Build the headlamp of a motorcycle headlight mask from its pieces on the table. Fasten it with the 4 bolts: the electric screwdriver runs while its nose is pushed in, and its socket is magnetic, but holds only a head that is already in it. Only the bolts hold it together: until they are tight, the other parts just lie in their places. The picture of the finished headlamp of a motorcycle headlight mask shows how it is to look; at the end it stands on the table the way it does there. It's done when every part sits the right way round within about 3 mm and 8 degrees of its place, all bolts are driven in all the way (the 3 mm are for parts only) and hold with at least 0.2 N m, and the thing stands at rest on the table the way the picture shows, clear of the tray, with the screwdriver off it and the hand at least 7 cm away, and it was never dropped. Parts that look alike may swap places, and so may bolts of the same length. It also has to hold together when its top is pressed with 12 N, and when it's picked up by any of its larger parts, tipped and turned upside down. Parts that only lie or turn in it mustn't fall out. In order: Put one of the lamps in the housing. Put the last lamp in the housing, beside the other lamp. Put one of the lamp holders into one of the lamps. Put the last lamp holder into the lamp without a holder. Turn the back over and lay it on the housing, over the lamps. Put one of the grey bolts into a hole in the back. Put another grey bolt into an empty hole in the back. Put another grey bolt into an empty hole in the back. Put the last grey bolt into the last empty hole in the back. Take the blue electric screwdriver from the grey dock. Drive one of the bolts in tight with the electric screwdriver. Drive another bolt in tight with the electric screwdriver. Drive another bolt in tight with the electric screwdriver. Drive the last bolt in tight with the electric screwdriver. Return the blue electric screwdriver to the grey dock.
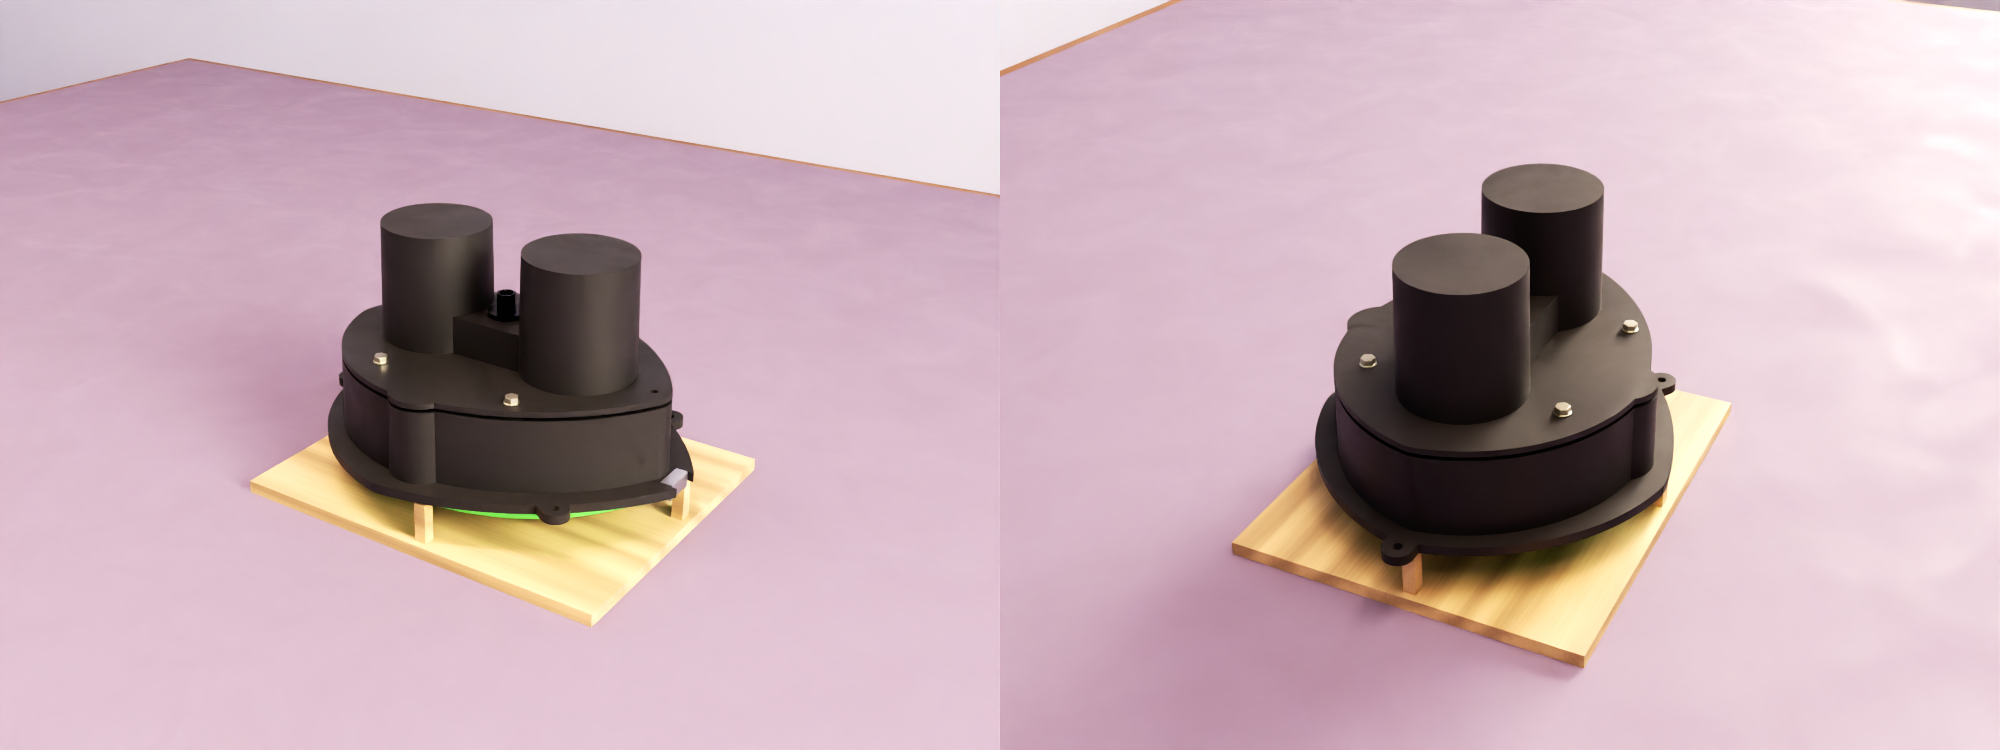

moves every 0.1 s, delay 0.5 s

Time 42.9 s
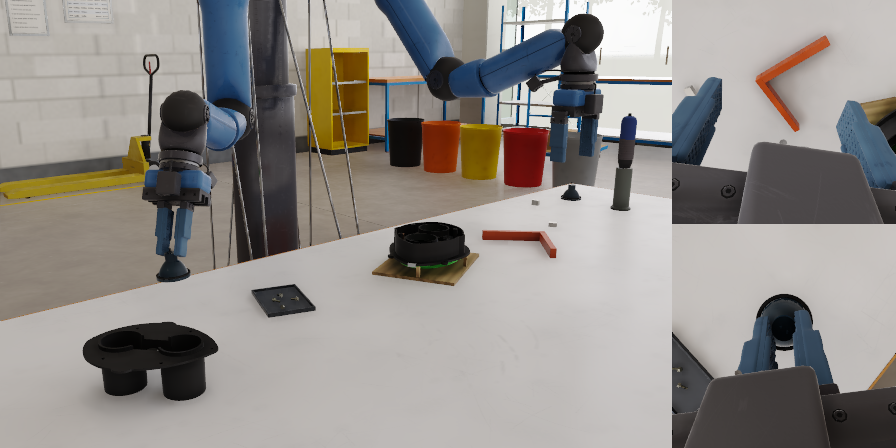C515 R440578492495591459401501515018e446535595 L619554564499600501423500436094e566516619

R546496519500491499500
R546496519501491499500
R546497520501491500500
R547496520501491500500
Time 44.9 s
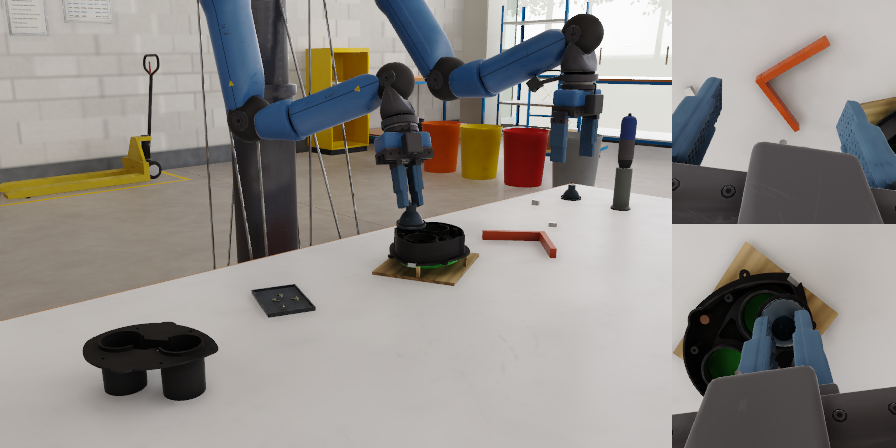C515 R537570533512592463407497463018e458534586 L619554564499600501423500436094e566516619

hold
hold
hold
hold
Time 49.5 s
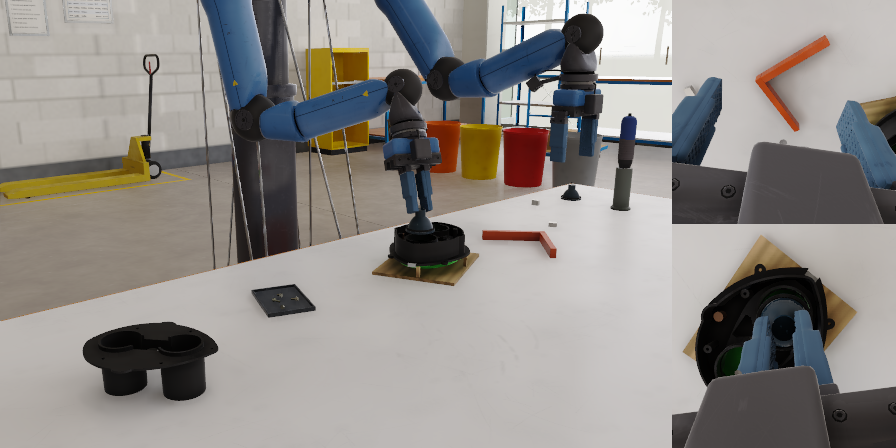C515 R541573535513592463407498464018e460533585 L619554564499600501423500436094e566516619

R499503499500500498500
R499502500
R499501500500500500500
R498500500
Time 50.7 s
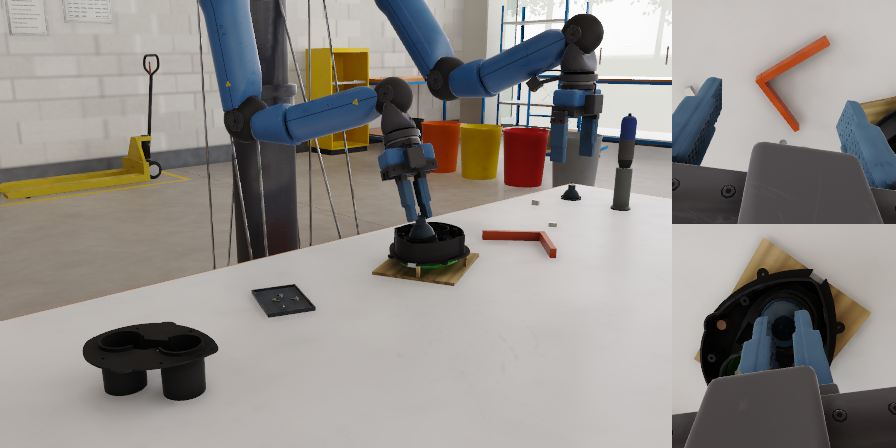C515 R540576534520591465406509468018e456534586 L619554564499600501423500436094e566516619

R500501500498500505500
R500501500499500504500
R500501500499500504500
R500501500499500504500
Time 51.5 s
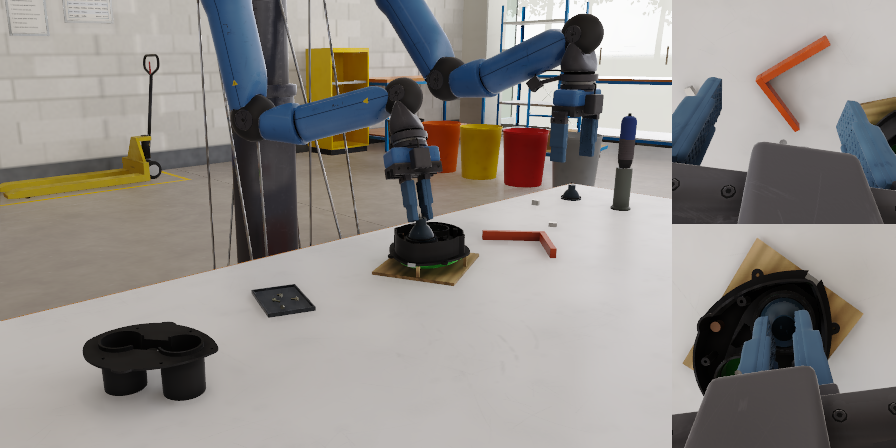C515 R541577534512592462405499468018e460533585 L619554564499600501423500436094e566516619

R500502501
R500502500
hold
R500501500
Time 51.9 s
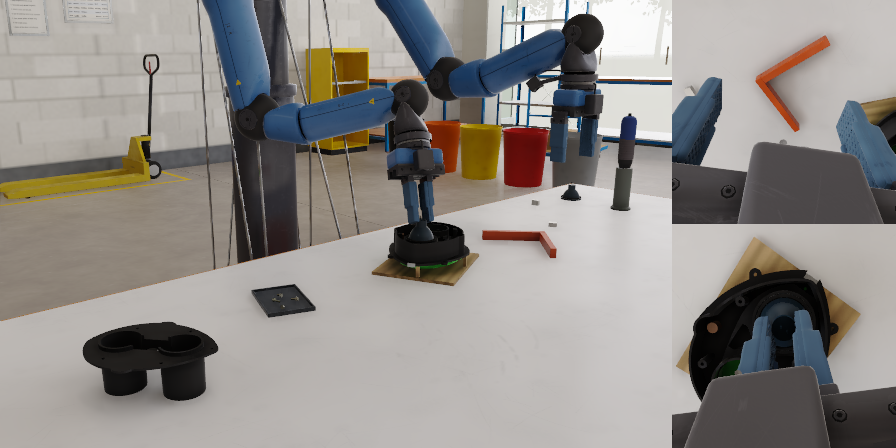C515 R541578534508592461406495468018e462533585 L619554564499600501423500436094e566516619

hold
hold
hold
hold
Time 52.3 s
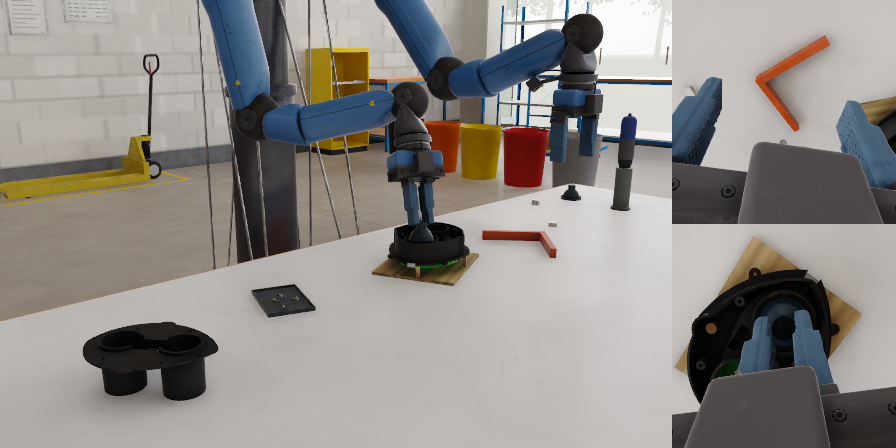C515 R541578534508592461405495468018e462533585 L619554564499600501423500436094e566516619

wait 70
R500501500500500500515
R500501500500500500514
hold
hold
hold
hold
R500499500 L500500501500500500460
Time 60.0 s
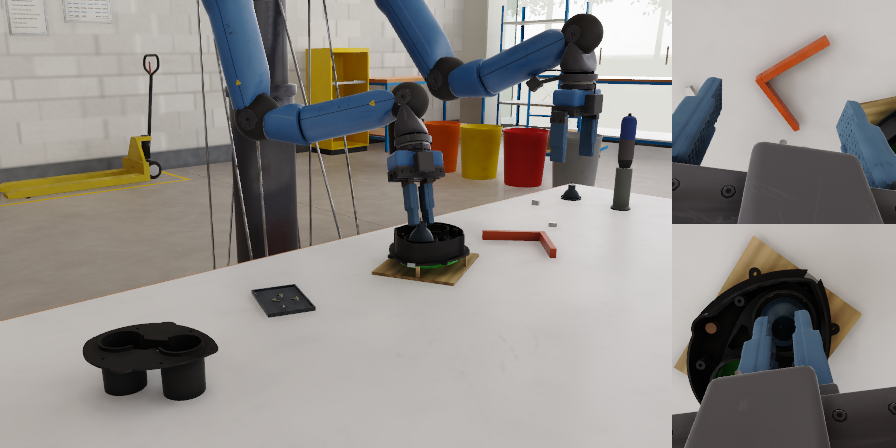C515 R541578534508592461405495468018e462533585 L619554564499600501423500436094e566516619

R500496501 L501500504500500500460
R500492503 L502501510500499499460
R498484505 L506504520499497499500
R495475505 L509507531499495498460
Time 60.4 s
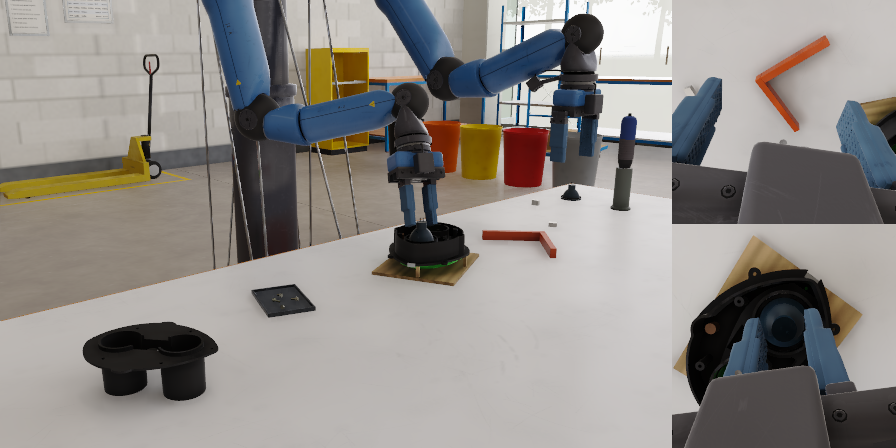C515 R541579534508592461405495468032e462533585 L619554564499600501423500436094e566516619

R490467500 L512507539499493497467
R485462492 L514508544499492497500
R481469486 L515508545499490496500
R479481482 L516509545499488495500
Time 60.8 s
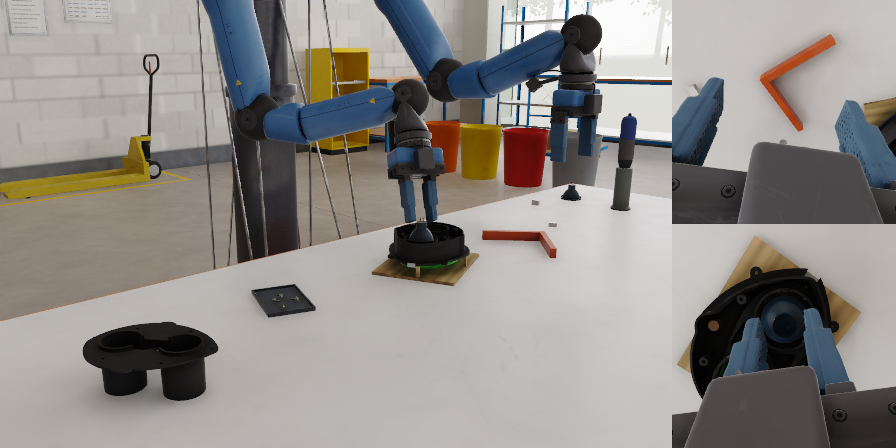C515 R541576534508592461406495468032e462533585 L619554567500600501424500435084e566517621

R482491484 L516509545498487494500
R487497490 L516508546498487494500
R493499495 L515508546498486494500
L515508546498485494500
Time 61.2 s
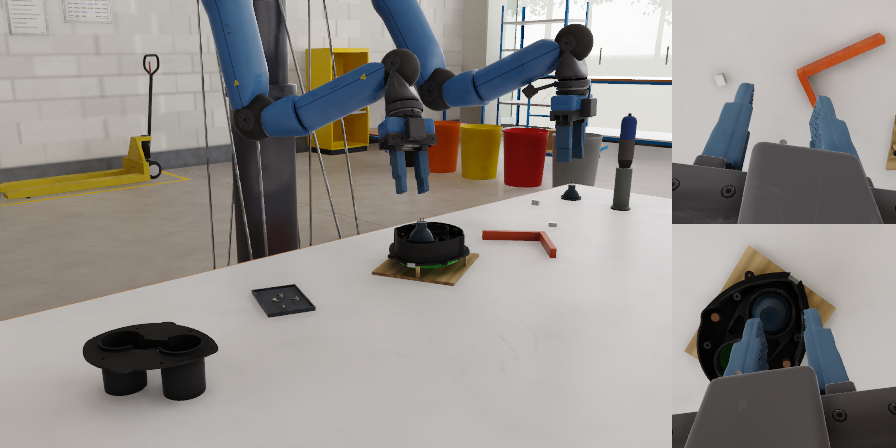C515 R536562533509592461406495467032e461533585 L625558584504600499432502427044e563523631

L515508546498485494500
L515508546499485493500
L515508545499485493500
L514508544498485494500
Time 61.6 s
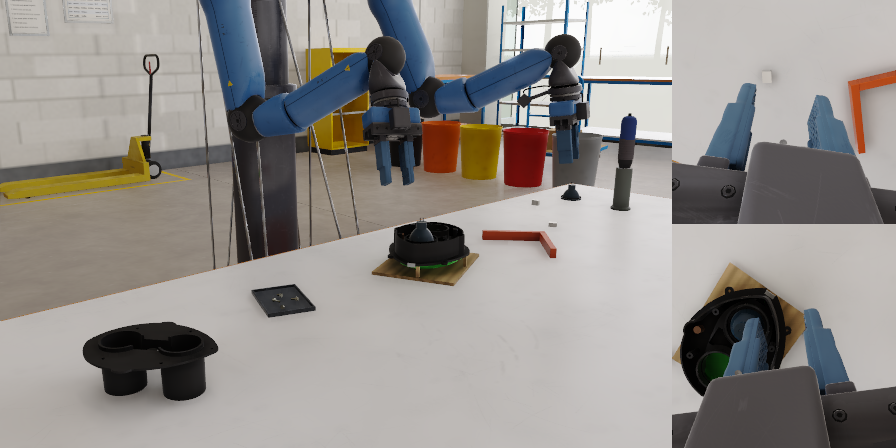C515 R529558527508592461406495467032e458534584 L632562604513599497448504415044e559528642

L514508545498485494500
L514508547498485494500
L515509547498487494500
L515509547499487494500
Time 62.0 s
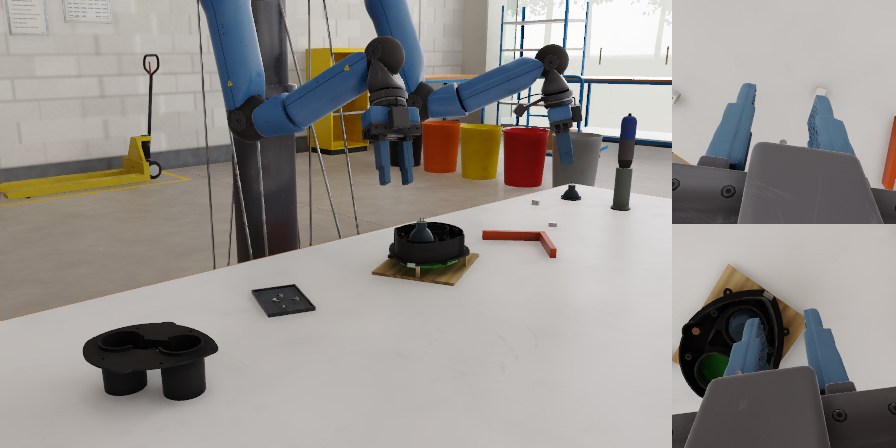C515 R529558527508592461406495467032e458534584 L639565625523597498469506405044e553531650

L515509547499488495500
L515509546499489495500
L515509545499491495500
L515509543499492496500
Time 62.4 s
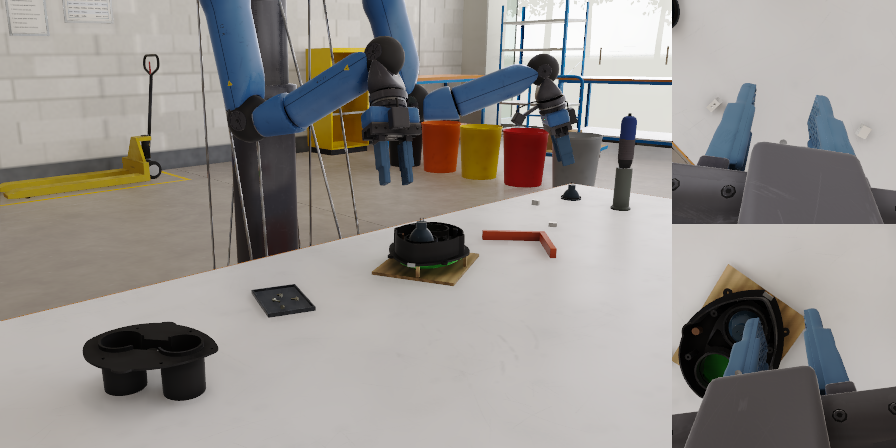C515 R529558527508592461406495467032e458534584 L645569645532595501492504400044e550532656

L514510536499494498500
L512512528500497499500
L509512518
R500500500 L507510508
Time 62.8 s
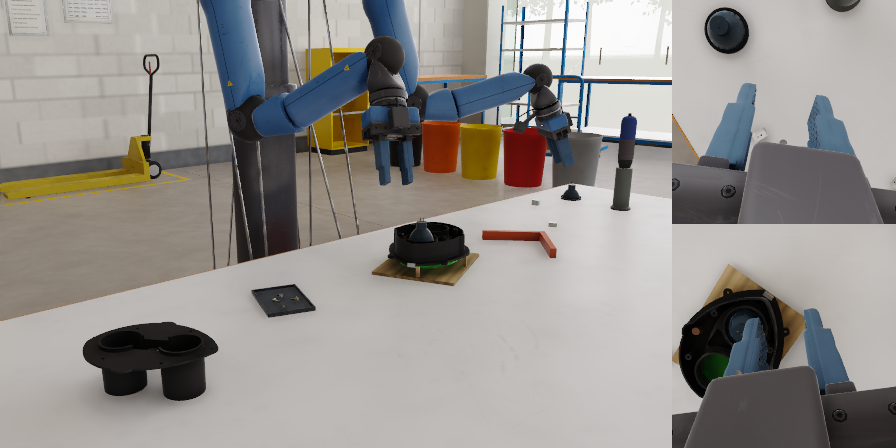C515 R529558527508592461406495467032e458534584 L652573666538592505510501400044e550532660

L503507502
L501502500
hold
hold
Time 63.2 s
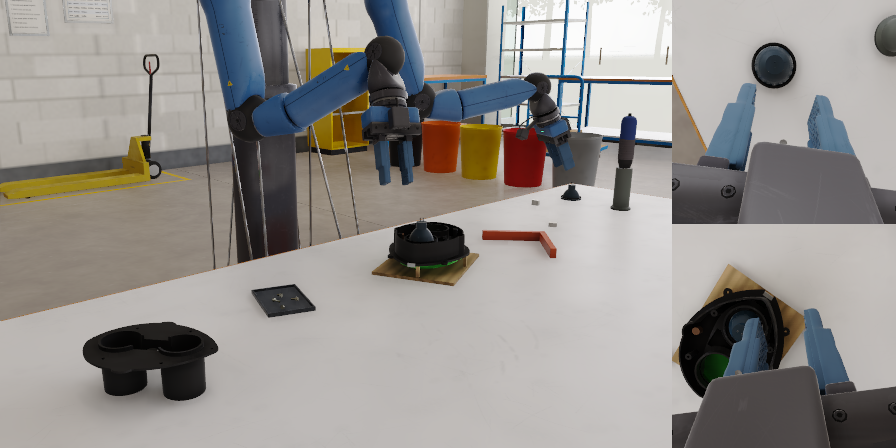C515 R529558527508592461406495467032e458534584 L658579681540591507517500401044e554531664

hold
hold
hold
hold
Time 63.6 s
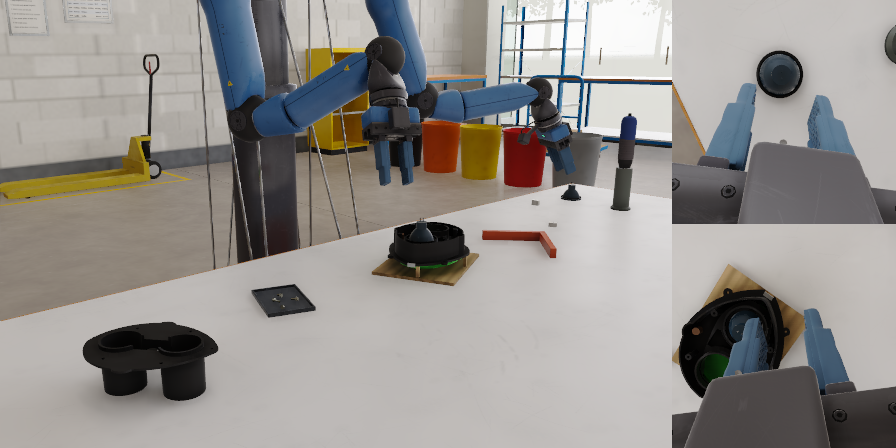C515 R529558527508592461406495467032e458534584 L659581682541591507517500401044e556530664

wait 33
L500501500500501500490
L501503501500503500500
L503505502500508500500
L504508502500514500500
L504510503500519500500
L504512503500522500500
L505513503500520499500
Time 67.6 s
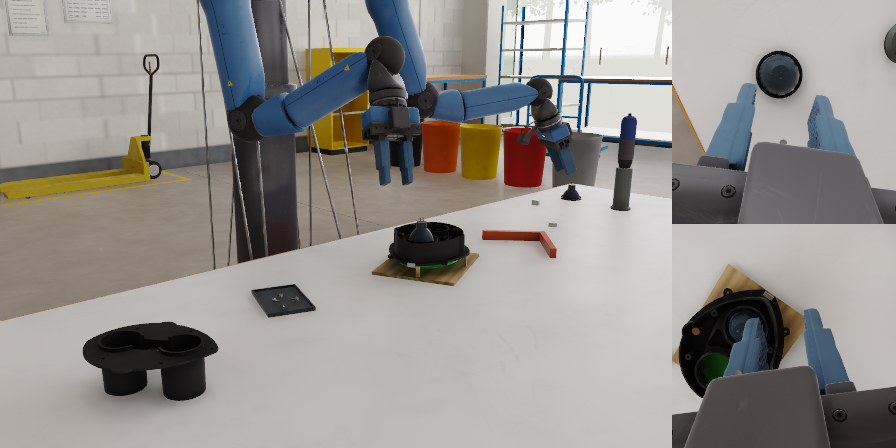C515 R529558527508592461406495467032e458534584 L659581682541591506516500401044e556530664

L506515502500513500500
L506515501500506500500
L505511500
L503506499500500500466
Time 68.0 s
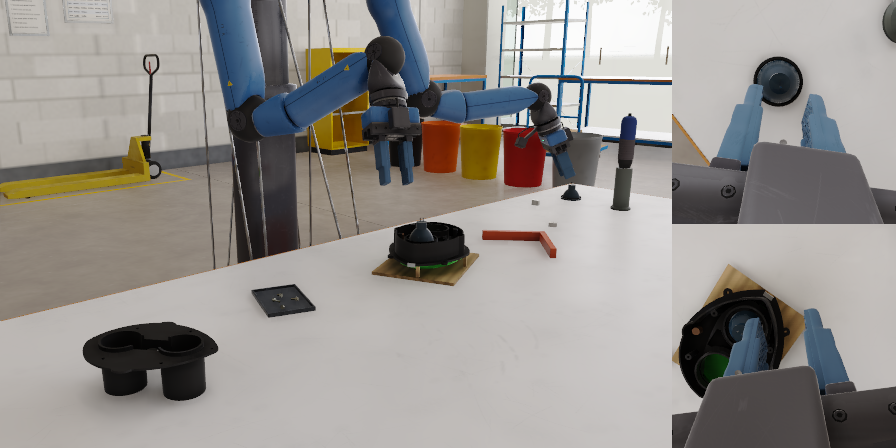C515 R529558527508592461406495467032e458534584 L661585683541591497492500400034e558530666

L501502499
L500500500
hold
hold
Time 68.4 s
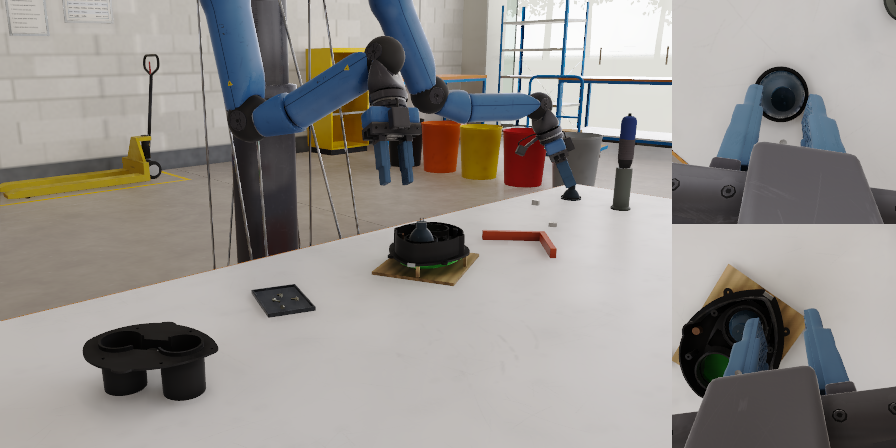C515 R529558527508592461406495467032e458534584 L664592684540591490475500403034e563528669

hold
hold
hold
hold
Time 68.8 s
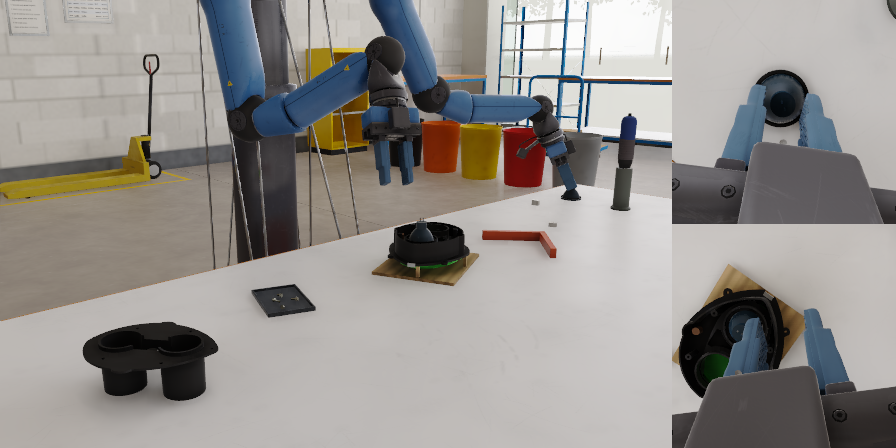C515 R529558527508592461406495467032e458534584 L664593684540591490475500403023e564527669

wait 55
L500498500
R497498497 L500493500
R493496494 L498486498
R487493490 L493477492
R482491486 L486472485500501500500
R480490484 L477478475500502500500
R481491485 L470487466500503500500
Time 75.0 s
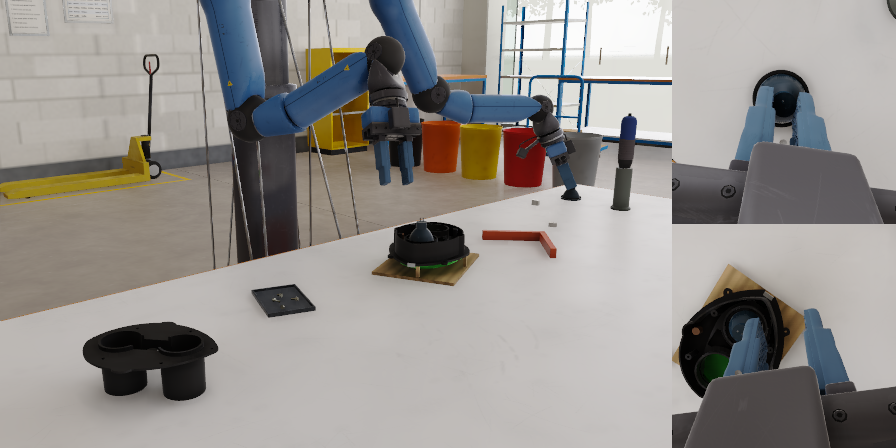C515 R529558527508592461406495467032e458534584 L664593684540591490475500403018e564527669

R486493489 L467493462500504500500
R492495494 L467496462499505500500
R496497497 L468497463499505500500
L468497462500506501500
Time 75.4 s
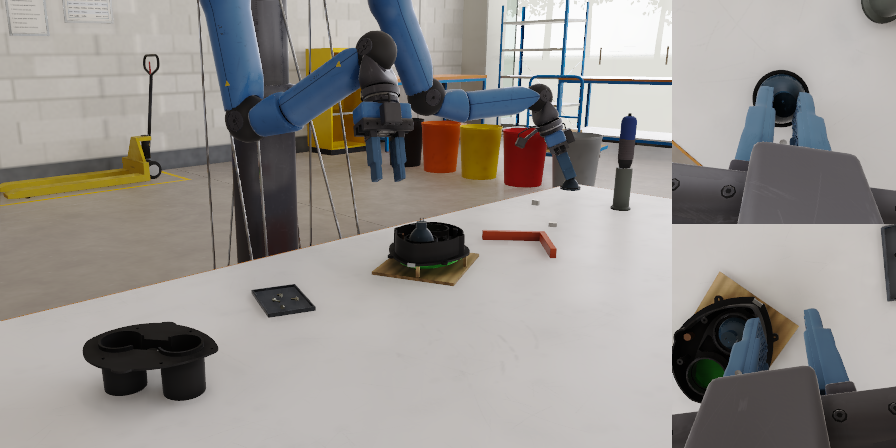C515 R524555523509592461406495467032e457534584 L661584680540591490475500403018e559529667

R500500500 L466497462500507501500
L465496462499507500500
L466496462499507500500
L467496462500507500500
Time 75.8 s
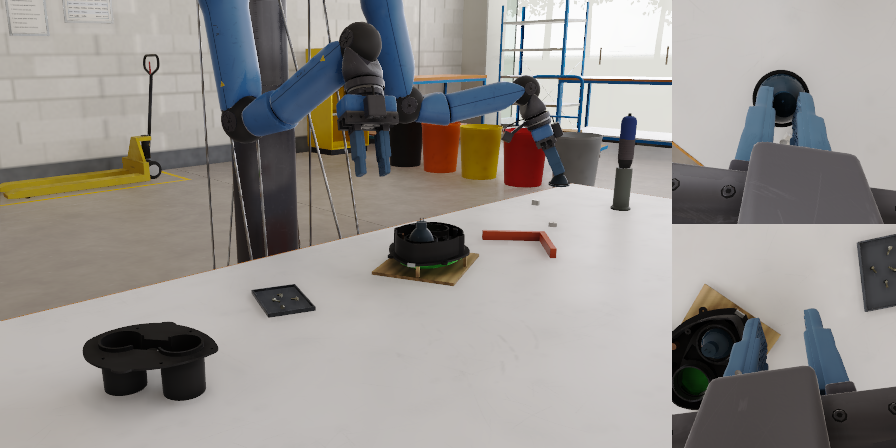C515 R518552518509592461406495467032e456534584 L647579664540591488470500405018e545533662

L468497462500508500500
L467498462499508501500
L466498463499508501500
L465497462500508500500
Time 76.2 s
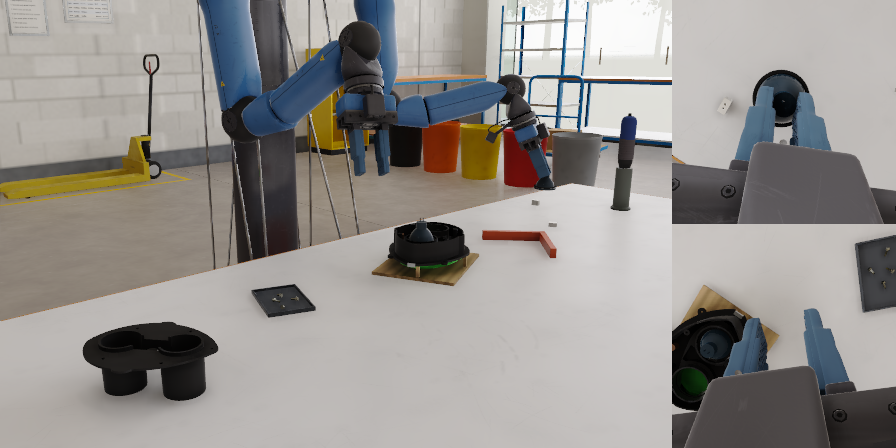C515 R518552518509592461406495467032e456534584 L633578648538591484461500408018e530535660

L465497461500508500500
L466497460499508501500
L467496461499509501500
L467496463499509500500
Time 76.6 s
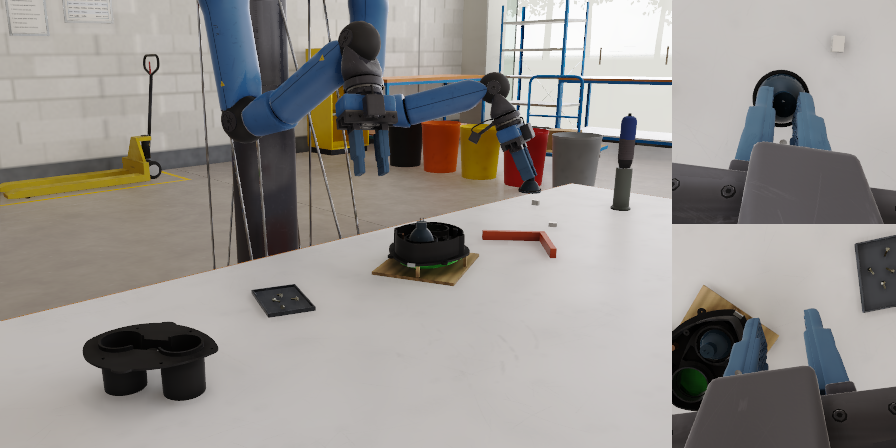C515 R518552518509592461406495467032e456534584 L618576631536591480451500413018e520534662

L467497463499508500500
L468496461500508501500
L468495460500508501500
L468496460499507501500
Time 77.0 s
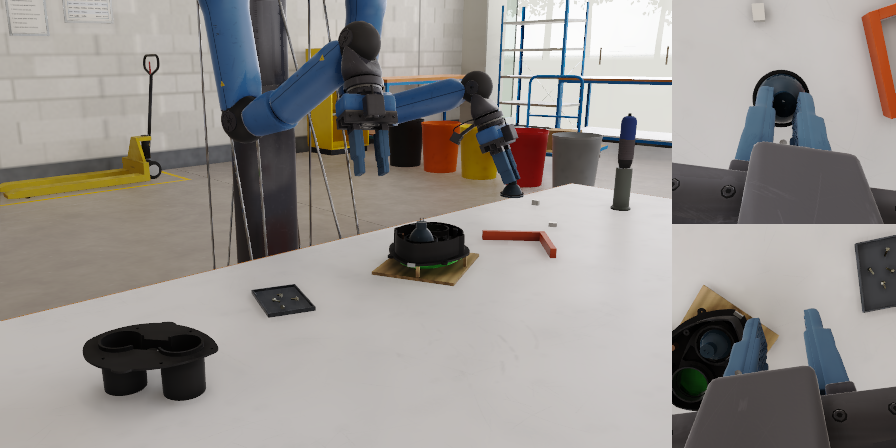C515 R518552518509592461406495467032e456534584 L603575614533591477441501419018e515533668

L467496461499507501500
L467495461500507500500
L466495462500506501500
L465495462500506501500
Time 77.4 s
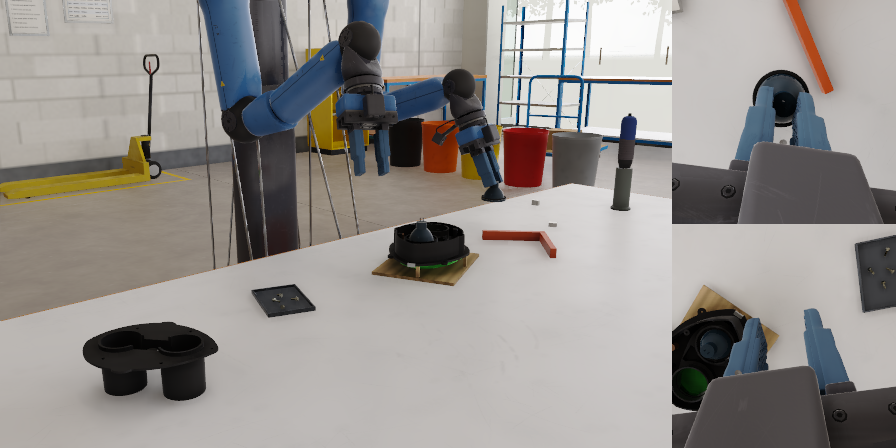C515 R518552518509592461406495467032e456534584 L588573597530591473431501427018e518533672

L465496462500506501500
L466497462499505500500
L469498464499504500500
L474499469500503501500
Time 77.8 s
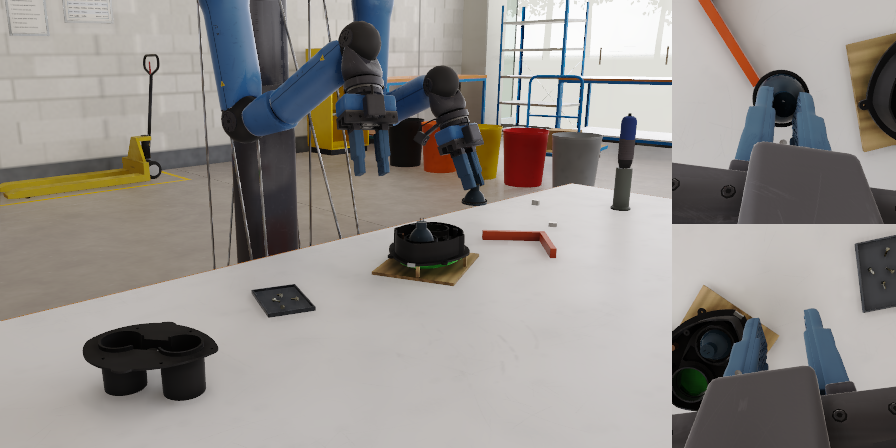C515 R518552518509592461406495467032e456534584 L574571580527591470424501435018e524534669

L481501477
L487503485
L493506492
L497507496
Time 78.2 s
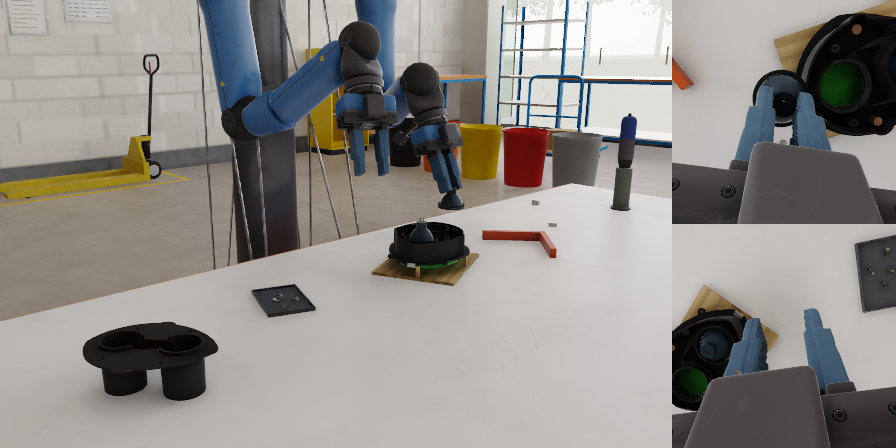C515 R518552518509592461406495467032e456534584 L558570564524591467419500441018e529535659

L499505499
hold
hold
hold
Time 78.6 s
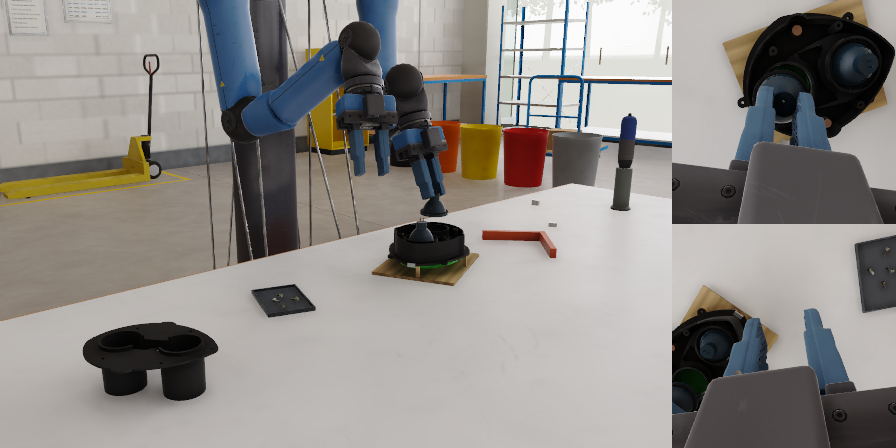C515 R518552518509592461406495467032e456534584 L549570553523592467418500443018e529534650

hold
hold
hold
hold
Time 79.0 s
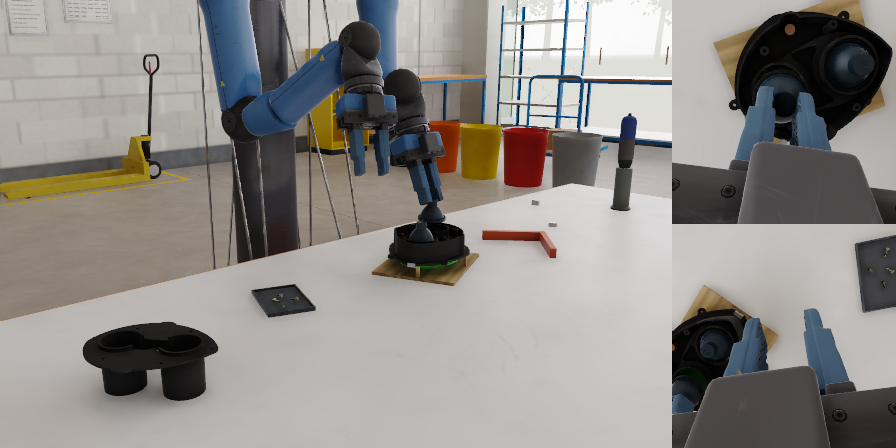C515 R518552518509592461406495467032e456534584 L549573552522592467418500443018e529534650

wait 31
L500500500500500499500
L500501500501500498500
L500502500502501497500
L501502500503501497500
L502503499503500496500
L502505498504500494500
L502505498504500494500
L501504499
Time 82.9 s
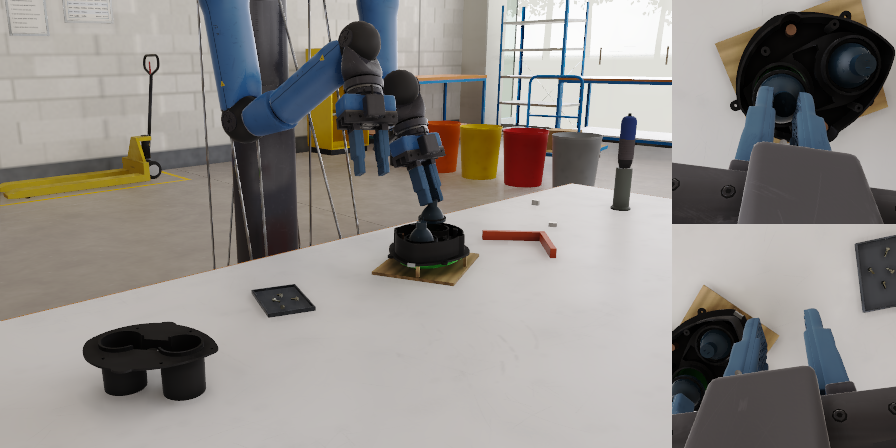C515 R518552518509592461406495467032e456534584 L549573552524592468418502443018e529534650

L500502500
L499501500
L498501499
L498500498
